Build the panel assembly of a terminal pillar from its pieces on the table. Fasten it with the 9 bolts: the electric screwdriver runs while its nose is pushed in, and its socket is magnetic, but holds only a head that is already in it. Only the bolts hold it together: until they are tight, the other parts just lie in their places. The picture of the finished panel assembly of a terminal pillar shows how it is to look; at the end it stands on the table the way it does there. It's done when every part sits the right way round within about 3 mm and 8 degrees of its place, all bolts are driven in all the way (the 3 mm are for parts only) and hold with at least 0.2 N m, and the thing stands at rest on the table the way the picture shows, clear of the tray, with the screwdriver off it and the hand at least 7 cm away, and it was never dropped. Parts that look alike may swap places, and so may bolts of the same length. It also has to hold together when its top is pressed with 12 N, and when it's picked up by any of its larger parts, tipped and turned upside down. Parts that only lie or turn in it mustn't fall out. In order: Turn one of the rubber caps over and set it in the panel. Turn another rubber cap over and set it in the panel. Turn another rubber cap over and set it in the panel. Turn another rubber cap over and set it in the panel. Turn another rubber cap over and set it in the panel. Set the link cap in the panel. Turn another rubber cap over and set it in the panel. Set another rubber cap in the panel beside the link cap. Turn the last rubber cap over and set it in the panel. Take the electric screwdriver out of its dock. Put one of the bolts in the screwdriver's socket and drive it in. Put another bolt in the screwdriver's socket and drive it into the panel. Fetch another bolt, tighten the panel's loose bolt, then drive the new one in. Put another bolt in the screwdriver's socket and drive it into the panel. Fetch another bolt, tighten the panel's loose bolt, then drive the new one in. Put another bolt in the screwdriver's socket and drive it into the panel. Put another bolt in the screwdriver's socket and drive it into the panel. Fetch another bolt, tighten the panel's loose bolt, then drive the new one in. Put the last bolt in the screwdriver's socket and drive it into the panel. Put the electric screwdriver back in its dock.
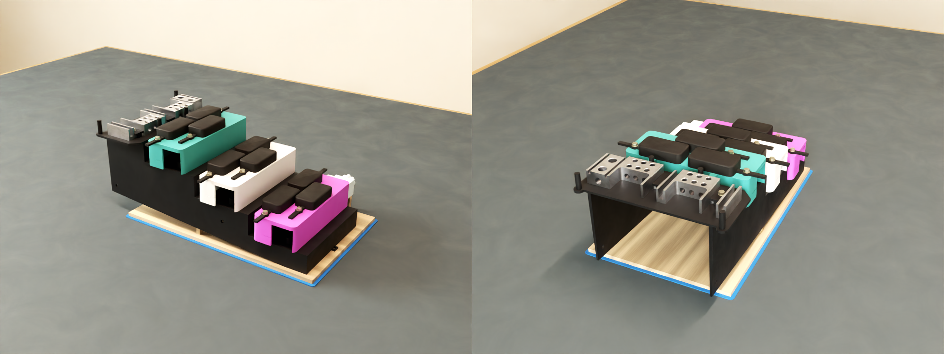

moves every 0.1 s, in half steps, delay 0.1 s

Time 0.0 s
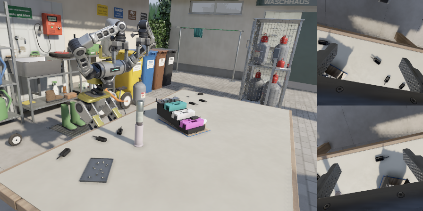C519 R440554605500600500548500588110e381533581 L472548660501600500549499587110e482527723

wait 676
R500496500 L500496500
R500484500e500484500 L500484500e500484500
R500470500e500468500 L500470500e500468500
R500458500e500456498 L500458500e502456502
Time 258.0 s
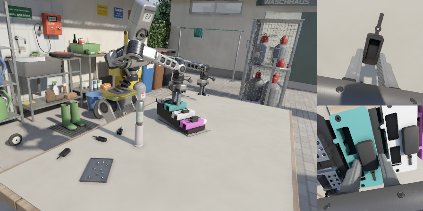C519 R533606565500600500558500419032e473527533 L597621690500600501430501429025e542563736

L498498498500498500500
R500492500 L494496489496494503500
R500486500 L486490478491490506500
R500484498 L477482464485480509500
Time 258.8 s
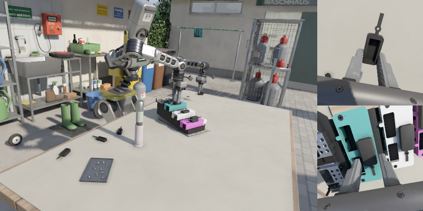C519 R532601565500600500558500419032e472525533 L587614676489598482452479415025e542563736

R498470513518494489505 L445452421473460531500
R499466518529492482500 L447452420476460533500
R498464525536488477500 L449452422478462537500e505498495
R495466529542486472500 L449452424479464540500
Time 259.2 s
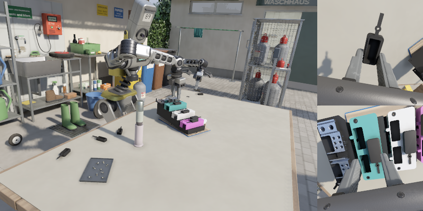C519 R532594568510598518563507422037e465526528 L576604658476588459488455411025e542563736

R494470532545486469500 L449452424479464540500
R493468530547486467500 L447452422481466542500
R495466529545486465503 L445452423482470546500
R495466527544488463500e441550480 L443452423482472548500
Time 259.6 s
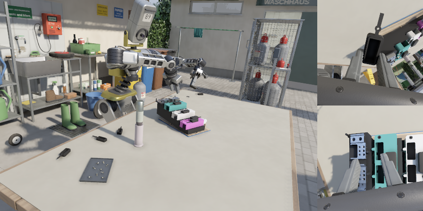C519 R531587575528581551574515434039e450536520 L564593641464571439527445421025e543564734

R494464525544488463500 L443448423484474548500
R494462523544490461500 L444446425487476549500
R493462526543492460503 L446446427487478551500
R492460524541492460500 L446448427485480554500
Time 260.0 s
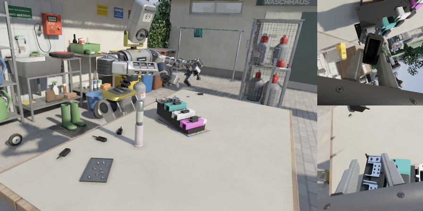C519 R529579581543550576583513445043e439547517 L551582624456548424561453435025e545567731

R492460522539494460500 L448450424487484553500
R493466518536496465500 L450450428488488555500
R490472514531498470500 L454450435487490553500
R492478512522498478500 L459454442491494548500
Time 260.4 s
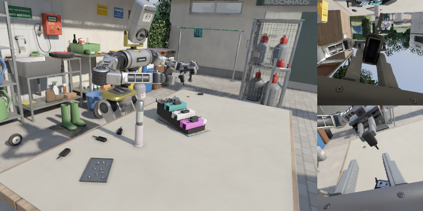C519 R528570585548513586587504451043e432560517 L540570608451520415582478447025e548573723

R495486507516498485505 L464460450491496540500
R499494504 L475472462493498528500
R500498502502500498497 L485484476497498519500
L494492491
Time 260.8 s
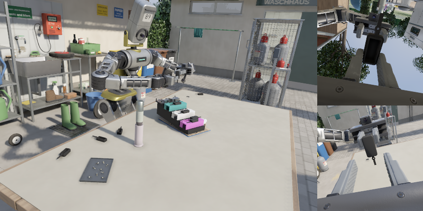C519 R527568586549500587587501451048e431565518 L533563598450502413587498450025e550578715

L498498498498500502500
L500500500
hold
hold
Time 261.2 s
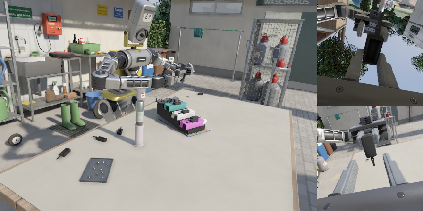C519 R527568586549500587587500451045e431565518 L533562597450500413587500450025e550579714

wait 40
R500500502
R504502509
R510502519
R518504529e529502501
R523506536
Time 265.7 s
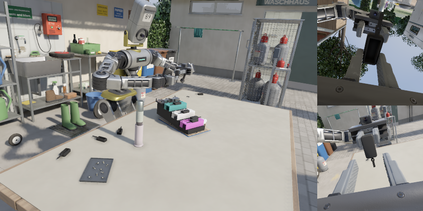C519 R528568588549500587587500451045e433566518 L533562597450500413587500450025e550579714

R521504535500500498500
R515502528
R512502520
R509500515
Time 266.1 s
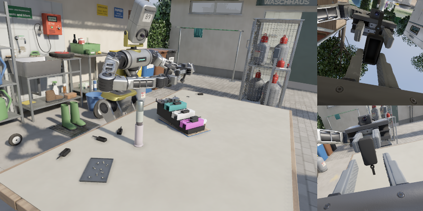C519 R532569596548500587587499452045e440567519 L533562597450500413587500450025e550579714

R504500509
R501500506
hold
R500500502
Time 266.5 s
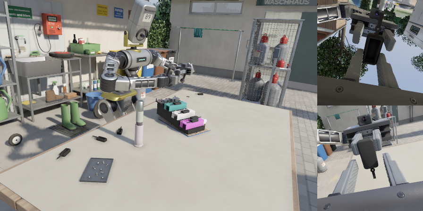C519 R533569598549500587587499451045e442568519 L533562597450500413587500450025e550579714

R500500500500498500460
R500500500500498500460
R502500500500500500463
hold
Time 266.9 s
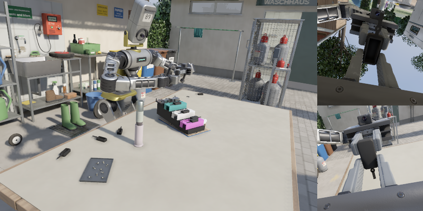C519 R533569598548500588588499452024e442568519 L533562597450500413587500450025e550579714

hold
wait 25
L500500500500500500520
hold
hold
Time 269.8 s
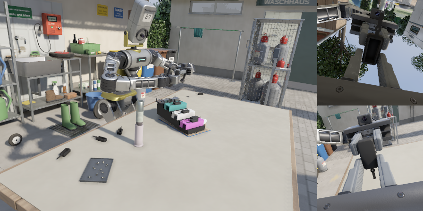C519 R533569598548500588588499452024e442568519 L533562597450500413587500450042e550579714

R499500496498500502500 L503500504
R498502490496500503500 L506500511
R500504478491500508500 L515504526502500498500
R502508465484500515500 L524510540505500493500
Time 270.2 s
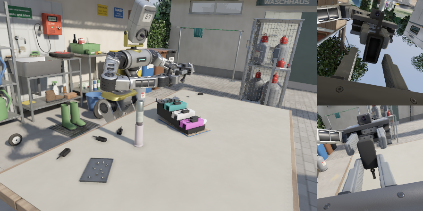C519 R533569597548502588588500452024e442567519 L533562598450500413587500450045e550579715

R507514452476502525500 L533518557508500486500
R512522443469502532500 L541524570511502482500
R517526436464504535500 L547528579514502479500
R520530431460506538500e525428504 L550532584516502475500
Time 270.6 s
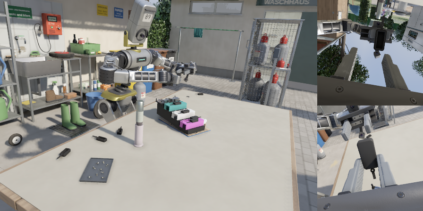C519 R535572587546524585587507451024e441556517 L540566610450510414586495450045e547574725

R519534427458508538500 L548536587517504472500e474460549
R519536425458508538500 L546538583518504474500
R517542426458510536500 L541538582520504474500
R517550426458512536500 L539538582519506472500
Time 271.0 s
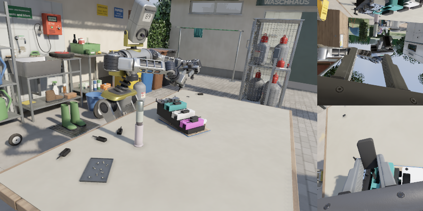C519 R539579571538561570581515443024e448541518 L551573629453530417583485447045e541566736

R517552426457512534500 L542536584517508472500
R515554426457512532500 L544542583518508474500
R515558428457512532500 L542542584520508476500
R517560428455514531500 L540540584520508476500
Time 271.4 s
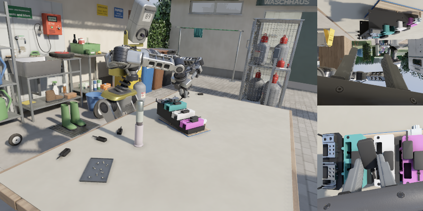C519 R543591555523587542571514431024e459533523 L560582648457550425577476440045e536559743

R516562434458514528500 L542538588520508476500
R514562445464512523500 L545536589520510476500
R509560458471508518500 L547536589520510476500
R503552473480506512500 L546536587520510476500
